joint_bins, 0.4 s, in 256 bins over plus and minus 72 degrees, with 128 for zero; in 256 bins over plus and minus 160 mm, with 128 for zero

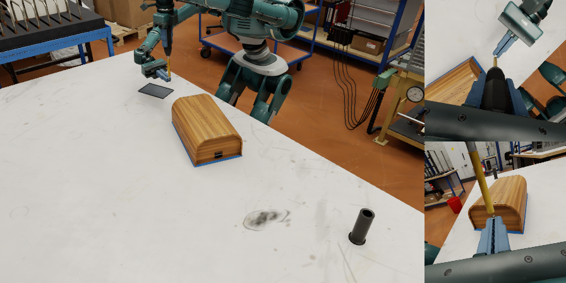R joints 38 46 -55 92 -41 52 -90, 451 -68 903, 1 99 -16, 100 -1 0, 2. L joints 110 4 -93 76 -70 93 6, 449 -53 1069, 0 0 -100, -92 -40 0, 31. Torso joints 375. Base. Camera 1225 1058 1586, -54 -59 -60, -74 67 1

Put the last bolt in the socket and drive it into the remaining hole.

129 128 128 130 127 126 130 8 128 128 128 128 128 128 128 0 128 128 128 128
